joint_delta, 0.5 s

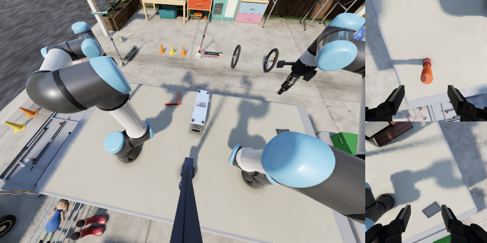R joints -20 -17 99 83 90 100, 451 -420 380, 0 0 -100, 87 -50 0, 60. L joints -41 -3 105 101 88 -146, 499 616 267, 1 -3 -100, -97 26 -2, 80. Camera -95 12 846, 48 9 -87, 18 -98 0

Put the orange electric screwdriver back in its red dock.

L500500493491500500500
